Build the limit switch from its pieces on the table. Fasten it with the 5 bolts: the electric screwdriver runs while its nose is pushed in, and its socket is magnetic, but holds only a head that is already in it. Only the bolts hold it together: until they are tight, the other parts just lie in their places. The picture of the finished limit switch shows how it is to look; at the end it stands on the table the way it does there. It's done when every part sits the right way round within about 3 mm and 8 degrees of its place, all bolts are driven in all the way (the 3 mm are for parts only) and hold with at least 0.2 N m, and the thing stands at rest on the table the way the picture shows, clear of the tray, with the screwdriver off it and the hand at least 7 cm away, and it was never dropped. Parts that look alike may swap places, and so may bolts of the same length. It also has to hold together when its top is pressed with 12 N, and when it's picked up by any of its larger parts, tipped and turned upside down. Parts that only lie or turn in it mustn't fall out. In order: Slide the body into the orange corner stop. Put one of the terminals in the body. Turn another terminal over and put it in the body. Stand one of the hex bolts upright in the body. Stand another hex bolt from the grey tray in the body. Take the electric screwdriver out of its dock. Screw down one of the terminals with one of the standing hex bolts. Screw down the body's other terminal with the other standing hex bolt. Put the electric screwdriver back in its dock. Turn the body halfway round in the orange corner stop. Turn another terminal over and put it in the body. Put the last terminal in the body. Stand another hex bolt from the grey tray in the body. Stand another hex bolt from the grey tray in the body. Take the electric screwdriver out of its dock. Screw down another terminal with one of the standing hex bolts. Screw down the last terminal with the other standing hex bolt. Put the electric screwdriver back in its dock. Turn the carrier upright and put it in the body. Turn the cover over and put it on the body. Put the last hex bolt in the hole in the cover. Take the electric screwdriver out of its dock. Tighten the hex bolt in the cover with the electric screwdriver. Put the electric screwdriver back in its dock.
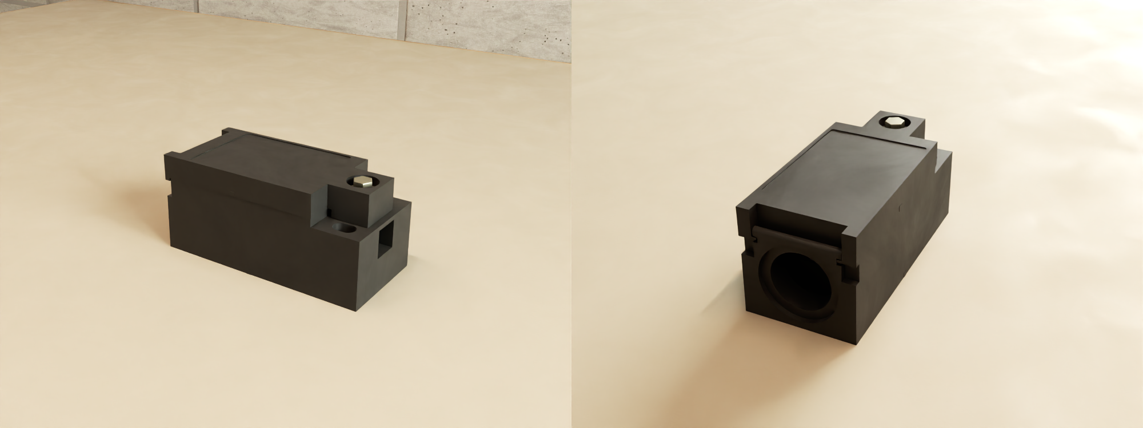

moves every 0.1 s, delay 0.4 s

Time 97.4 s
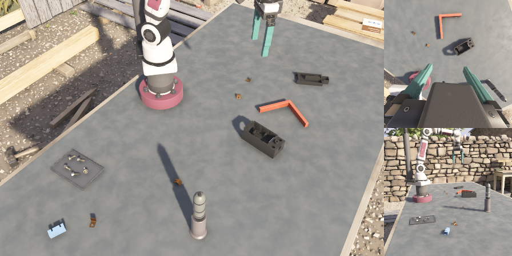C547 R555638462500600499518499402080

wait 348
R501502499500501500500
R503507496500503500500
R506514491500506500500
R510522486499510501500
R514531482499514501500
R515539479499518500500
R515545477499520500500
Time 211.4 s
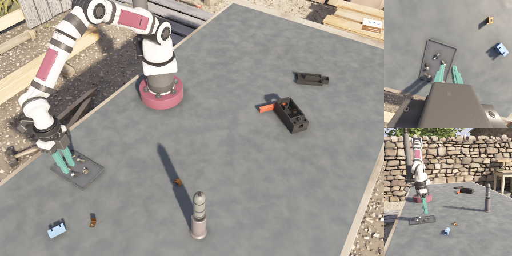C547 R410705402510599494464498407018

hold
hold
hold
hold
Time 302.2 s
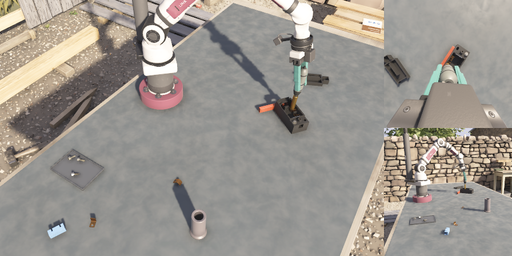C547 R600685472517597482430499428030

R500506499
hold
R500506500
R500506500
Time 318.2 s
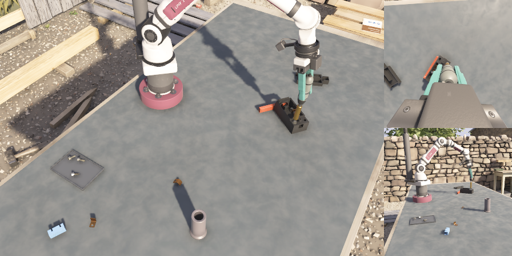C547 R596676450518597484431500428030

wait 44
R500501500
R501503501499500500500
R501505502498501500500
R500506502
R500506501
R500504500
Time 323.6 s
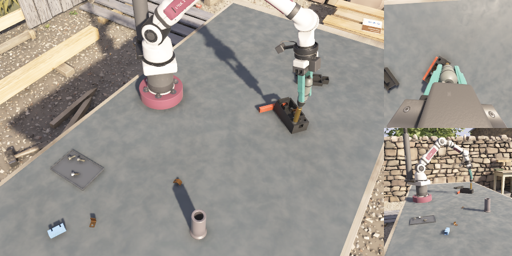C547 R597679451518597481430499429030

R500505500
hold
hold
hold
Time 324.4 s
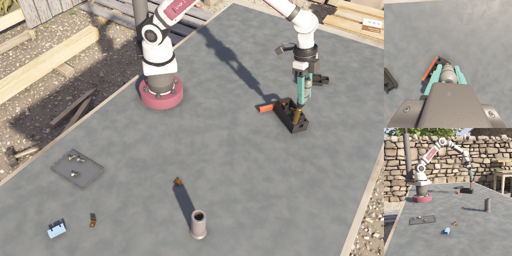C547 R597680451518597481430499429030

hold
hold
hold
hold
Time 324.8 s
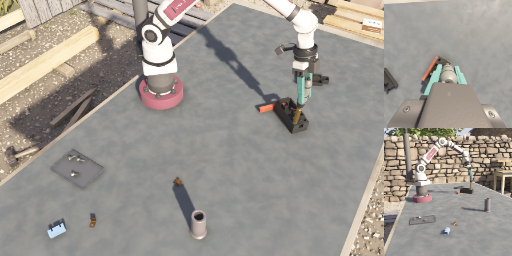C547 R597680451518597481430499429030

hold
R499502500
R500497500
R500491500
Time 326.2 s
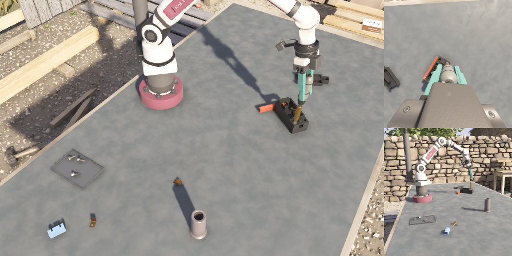C547 R597677451518597482430499429030

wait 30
R500500500
R501502500500499501500
R501504500
R500505500
R500505500
R500504500
R500503500
R500502500
R500503500
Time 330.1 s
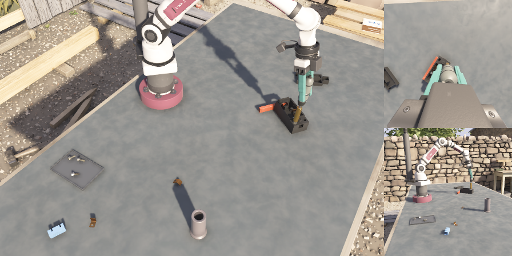C547 R597678451517597482431498428030

R500505500
R500506500
hold
hold
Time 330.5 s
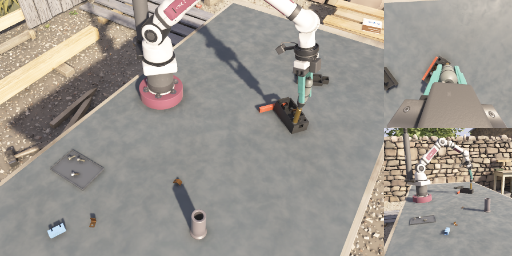C547 R597680451517597482431498428030

hold
hold
hold
hold
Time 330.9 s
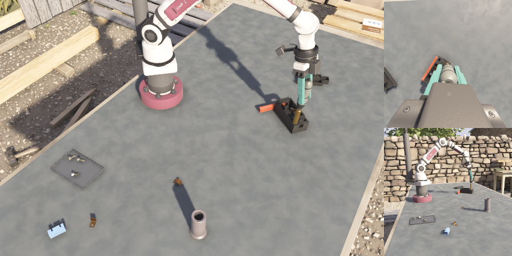C547 R597681451517597482431498428030

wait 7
R500501500
R500497500
R500492500
R501485502
R502482506
R504484513
R507489520
R509495525
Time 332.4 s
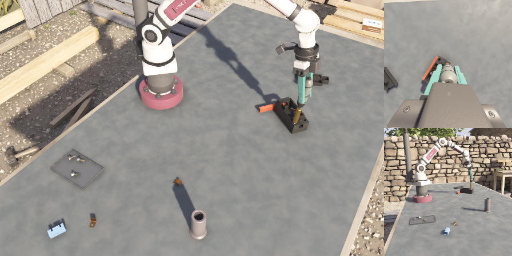C547 R597679451517597482431498428030

R509501527
R507507521
R504509514
R502509507
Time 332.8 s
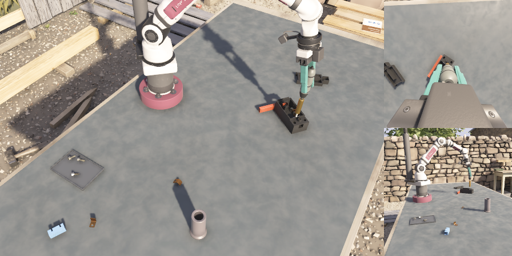C547 R599673457517597481431498428030

R501507502
R500503500
hold
hold
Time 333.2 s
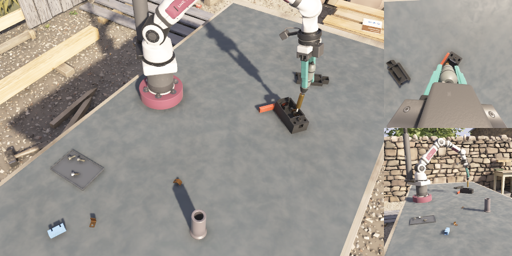C547 R602676465517597482431498428030

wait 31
R500501500
R499506500500500499500
R498509500501500498500
R498506500
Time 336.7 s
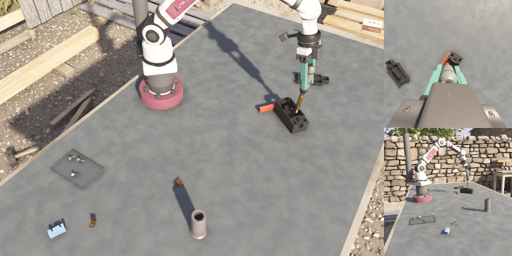C547 R602678465517597482431499428030

R499502500
hold
hold
hold
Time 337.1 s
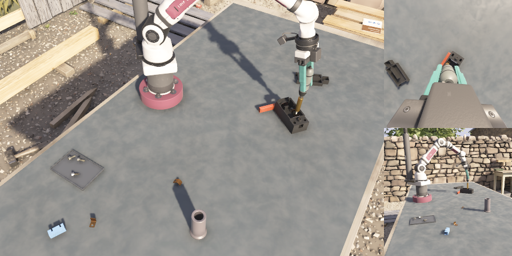C547 R601680465519597483431500428030

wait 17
R500500500
hold
R500501500
R501502500
R501502500
R500502500
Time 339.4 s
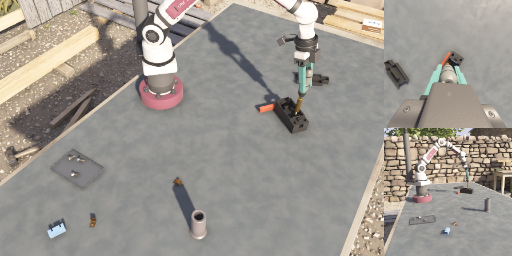C547 R601681465519597483431500428030

R500502500
R500502500
R500502500
R500502500
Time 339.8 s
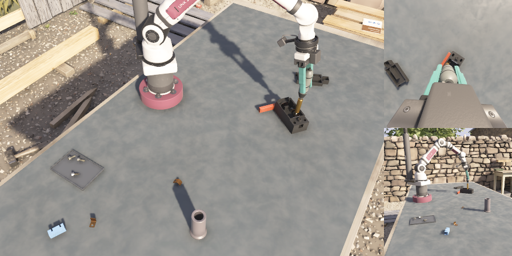C547 R602682465519597483431500428030

R500501500
R499500500
hold
hold
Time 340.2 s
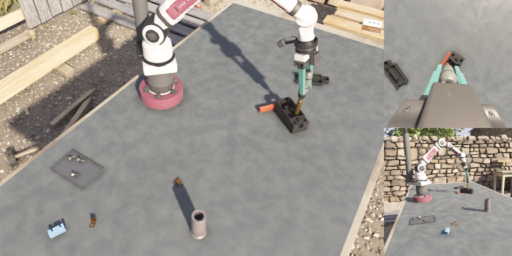C547 R602683465519597483431500428030

hold
hold
hold
hold
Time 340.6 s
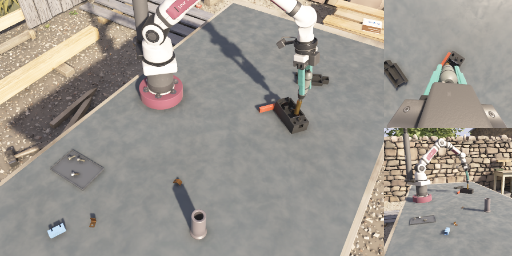C547 R601683465519597483431500428030

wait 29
R500501500
R500503500
R500503500
R501503500
R501505500499501501500
R501505501499501501500
R501505500500500501500
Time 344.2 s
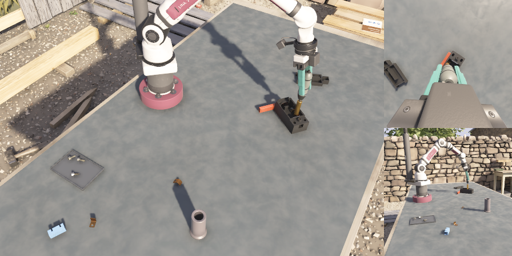C547 R602684465519597483431500428030

hold
R500505500
hold
hold
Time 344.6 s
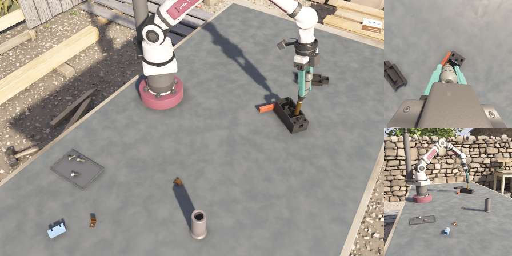C547 R602685465517597482430499429030

R500505500
hold
R500505500
R500506500
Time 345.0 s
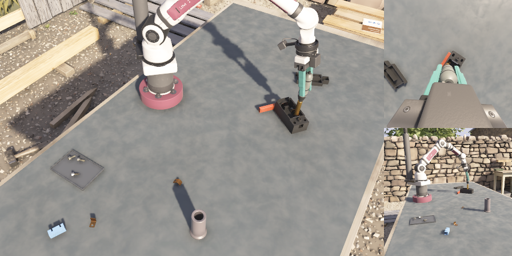C547 R602685465517597482430499428030

hold
R499506500
hold
R500506500
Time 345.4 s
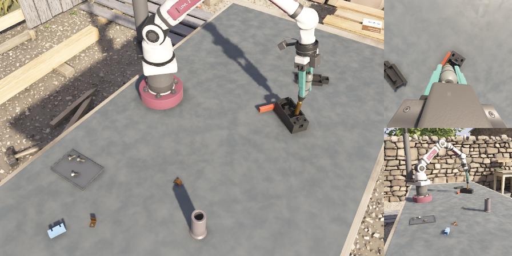C547 R602686465517597482430499428030

R500507500
hold
hold
R500507500
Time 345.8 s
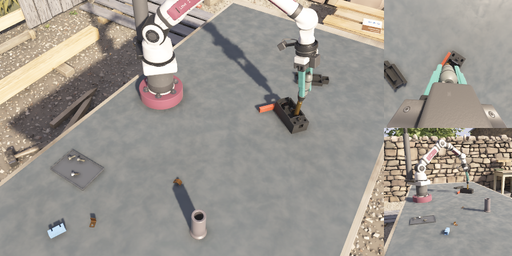C547 R602686465517597482430499428030

R500507500
R500508500
hold
hold
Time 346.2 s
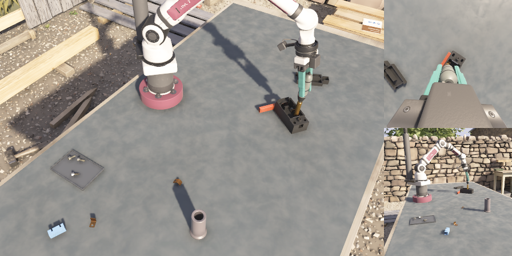C547 R602686465517597482430499428030

hold
hold
hold
hold
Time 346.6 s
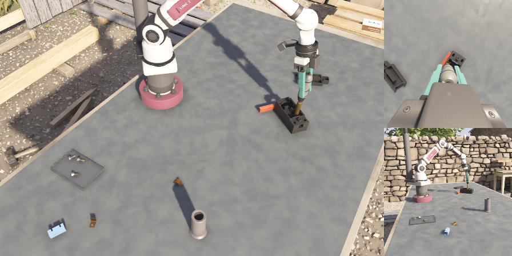C547 R602686465517597482430499428030

hold
hold
hold
hold
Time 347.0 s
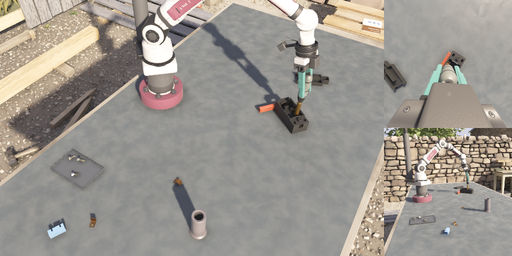C547 R602687465517597482430499428030

hold
hold
hold
hold
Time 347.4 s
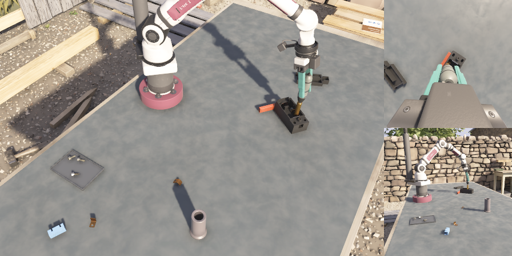C547 R602687465517597482430499428030

hold
hold
hold
hold
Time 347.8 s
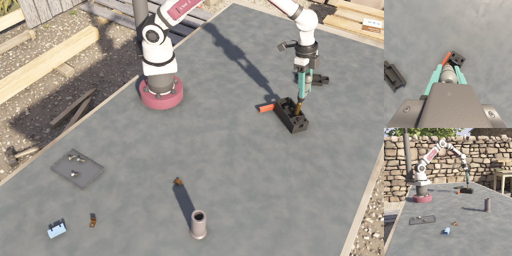C547 R602687465517597482430499428030

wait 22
R500502500
R500499500
R500498500
R501499501
R501499501501500500500
R501500502
R501500502502500499500
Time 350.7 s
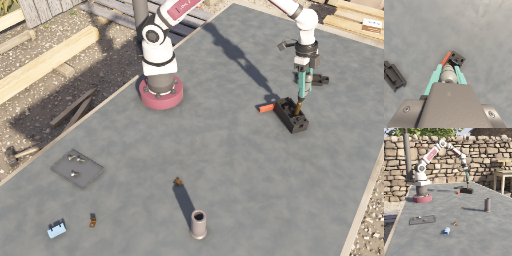C547 R602686465517597482430499428030

hold
hold
hold
hold
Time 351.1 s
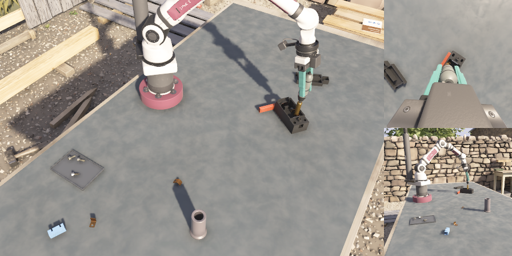C547 R602686465516597482430498428030

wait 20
R502500502
R503500503502500498500
R504500504503500497500
hold
R504499503
R504498503
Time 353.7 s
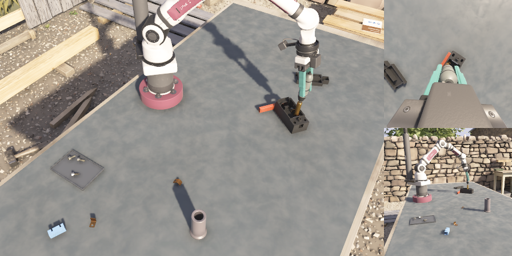C547 R602686465516597482430498428030

hold
R504497504
R504496504
hold
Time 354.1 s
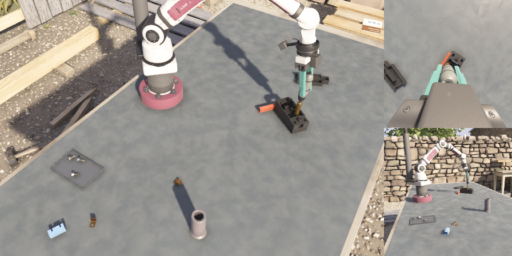C547 R602686465516597482430498428030

R503495503
R502495502503500497500
R501496501502500497500
R501497501501500498500
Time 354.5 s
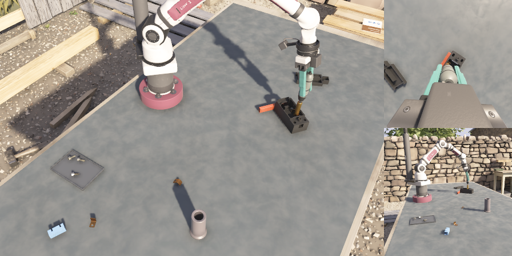C547 R602686465516597482430498428030

R500497500
R500497500
R500497500500500500500
R500497499
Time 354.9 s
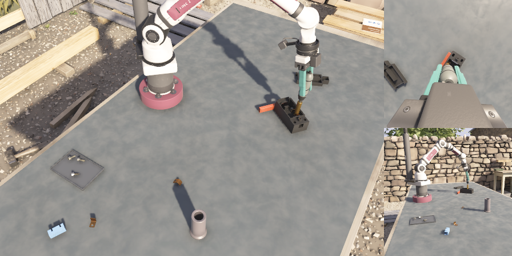C547 R602685465517597482430499428030

R500497499
hold
hold
hold
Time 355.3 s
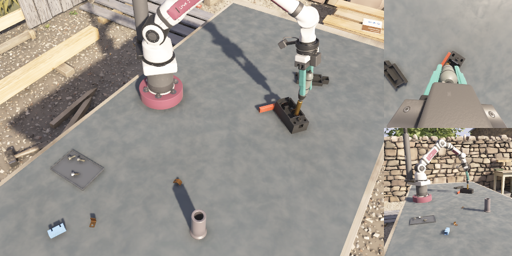C547 R602684465517597482430499428030

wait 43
R499498500
R499494500
R500488500
R500482495500501500500
R499479488500502500500
R497478477500504500500
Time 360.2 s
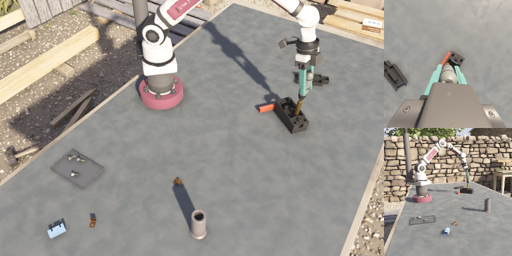C547 R602684465517597482430499428030

R495480468499506500500
R492487457499508500500
R489493450499509500500
R485495447499509500500
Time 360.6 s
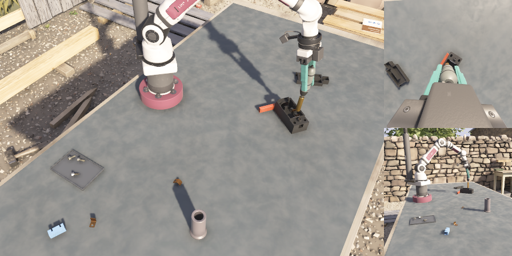C547 R602677463516597482429499429030

R481495447499510500500
R479496448499510500500
R477498450499510500500
R476498451499509500500
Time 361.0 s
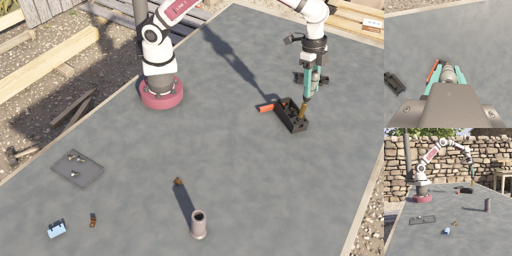C547 R599671448515597480423499436030

R473497451499509500500
R470496453499510500500
R467496454499510500500
R466497455499510501500
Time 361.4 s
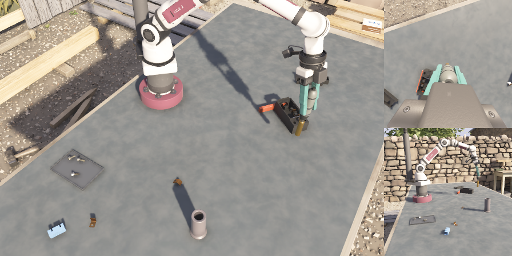C547 R590670424511597478414499449030

R465498457500509501500
R464498459500509500500
R463498462499509500500
R461496463499509500500
